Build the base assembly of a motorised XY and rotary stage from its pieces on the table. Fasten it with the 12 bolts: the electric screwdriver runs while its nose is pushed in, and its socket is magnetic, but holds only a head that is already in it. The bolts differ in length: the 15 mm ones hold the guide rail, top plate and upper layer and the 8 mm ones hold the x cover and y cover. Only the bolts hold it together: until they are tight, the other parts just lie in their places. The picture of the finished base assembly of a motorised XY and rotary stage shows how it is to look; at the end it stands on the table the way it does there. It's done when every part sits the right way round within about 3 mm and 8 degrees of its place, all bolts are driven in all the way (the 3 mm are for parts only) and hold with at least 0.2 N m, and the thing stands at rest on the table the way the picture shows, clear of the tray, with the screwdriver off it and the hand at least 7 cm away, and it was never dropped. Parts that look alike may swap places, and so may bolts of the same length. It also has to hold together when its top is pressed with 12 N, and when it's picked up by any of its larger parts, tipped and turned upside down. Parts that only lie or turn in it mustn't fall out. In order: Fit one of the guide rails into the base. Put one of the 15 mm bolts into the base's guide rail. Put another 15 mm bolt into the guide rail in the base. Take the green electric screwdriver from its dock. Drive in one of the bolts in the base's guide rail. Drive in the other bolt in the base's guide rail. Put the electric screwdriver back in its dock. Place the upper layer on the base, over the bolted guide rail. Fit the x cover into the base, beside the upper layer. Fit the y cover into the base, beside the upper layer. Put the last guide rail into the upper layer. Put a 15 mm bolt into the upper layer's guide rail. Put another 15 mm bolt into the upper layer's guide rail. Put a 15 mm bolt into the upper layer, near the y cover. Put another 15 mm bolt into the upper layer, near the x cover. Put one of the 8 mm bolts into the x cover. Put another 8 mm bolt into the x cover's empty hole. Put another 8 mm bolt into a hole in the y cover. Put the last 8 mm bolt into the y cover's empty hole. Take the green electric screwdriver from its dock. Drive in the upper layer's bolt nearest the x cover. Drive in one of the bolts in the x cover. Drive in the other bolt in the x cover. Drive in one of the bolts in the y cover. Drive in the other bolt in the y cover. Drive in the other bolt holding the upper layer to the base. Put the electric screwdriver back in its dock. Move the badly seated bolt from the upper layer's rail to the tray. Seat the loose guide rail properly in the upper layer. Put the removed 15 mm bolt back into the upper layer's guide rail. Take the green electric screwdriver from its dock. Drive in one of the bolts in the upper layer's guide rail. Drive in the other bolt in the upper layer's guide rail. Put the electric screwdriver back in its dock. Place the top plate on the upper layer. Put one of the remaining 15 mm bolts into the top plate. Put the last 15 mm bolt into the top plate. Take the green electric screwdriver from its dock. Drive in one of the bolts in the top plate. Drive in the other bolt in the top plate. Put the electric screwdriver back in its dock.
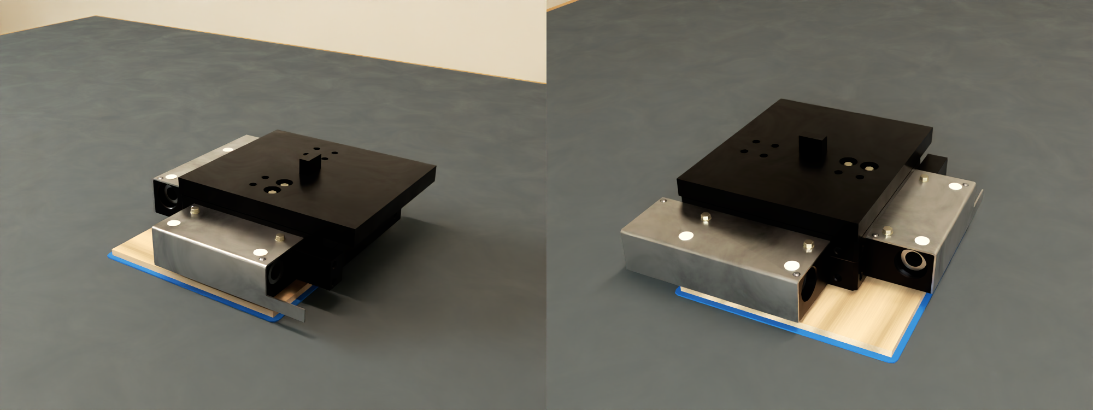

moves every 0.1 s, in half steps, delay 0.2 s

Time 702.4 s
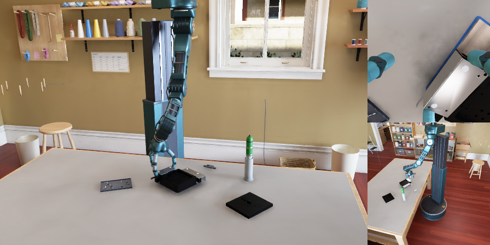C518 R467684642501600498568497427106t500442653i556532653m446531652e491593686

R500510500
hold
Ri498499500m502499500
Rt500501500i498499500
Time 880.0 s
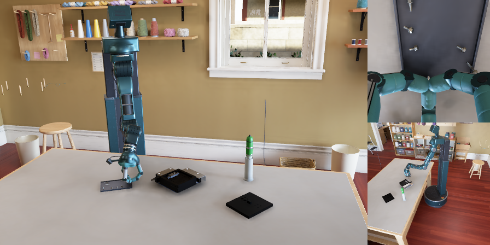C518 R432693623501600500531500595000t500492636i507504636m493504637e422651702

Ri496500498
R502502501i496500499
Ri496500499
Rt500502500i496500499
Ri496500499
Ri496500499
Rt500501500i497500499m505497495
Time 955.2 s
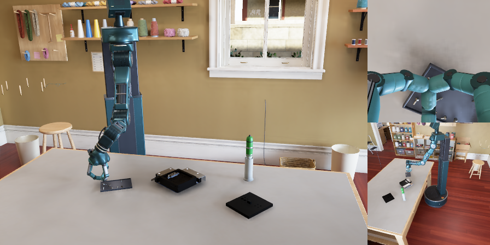C518 R396691627500600500598500521000t500491636i507504636m493504636e413634696

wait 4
Rt500503499
R503486499500498500500i497498497
R506466500498496499500t500502499i497498498m503498498
R533458496497482501500i498499498m502498498
R568464493499462502500
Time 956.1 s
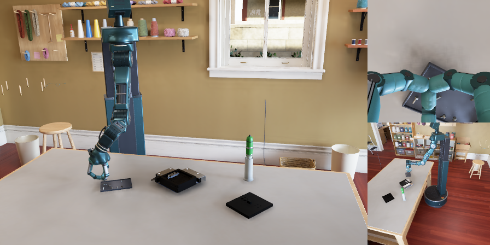C518 R396690627500600501598500521000t500491636i507504636m493504636e413634696

R594476489501448503500t500501500m502499499
R605484488500442500500
R609488487500438500500
R608490485500438500500m501499499
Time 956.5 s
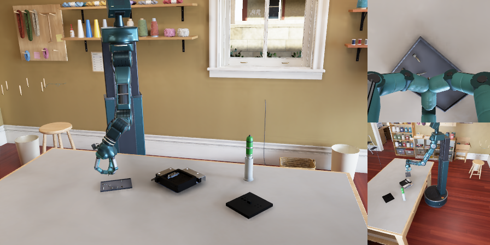C518 R408682625499600500590501543000t500491636i507504636m493504636e418635698

R609490483500438500500m501499499
R608490485500438500500m501499499
R610488485500438500500i498499499m501499499
R609488487500440500500m501499499
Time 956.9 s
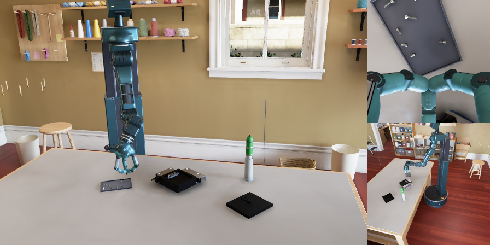C518 R430680622498600500564501577000t500491636i507504636m493504636e425634699

R609488487500440500500m501499499
R607488487500440500500m501499499
R604488485499440497500m501499499
R599488486499442497500m501499499
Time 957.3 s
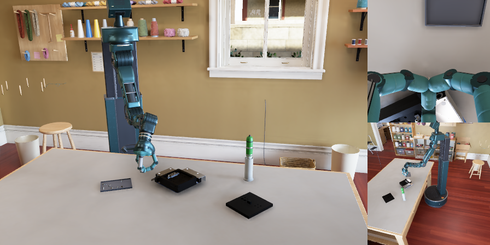C518 R453678620498600499525501597000t500491636i507504636m493504636e432631697

R579502490500454500500m501499499
R555520493500468500500m501499499
R528536497501484498500m501499499
R509538497m501499499
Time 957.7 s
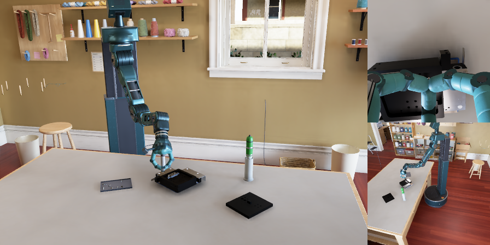C518 R473676617498600498485501599000t500491636i507504637m492504636e440626693

R501528498m501499499
R498514499498500499500m501499499
Rm501499499
Rm501499499
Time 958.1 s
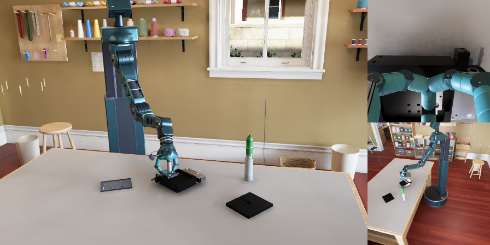C518 R477683616498600499478501598000t500491636i507504637m492504636e441625692

Rm501499499
Rm501499499
Rm501499499
Rm501499499
Rm501499499
Rm501499499
Rm501499499
Rm501499499
Rm501499499
Rm501499499
R500502500m501499499
R498504499m501499499
R498506499m501499499
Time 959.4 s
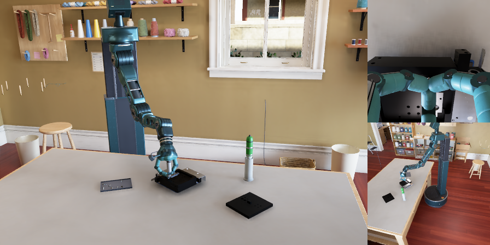C518 R477683616498600498478502598000t500491636i507504637m492504636e441625692

Ri498499498m501499499
R500502500m501499499
Rm501499499
Rm501499499
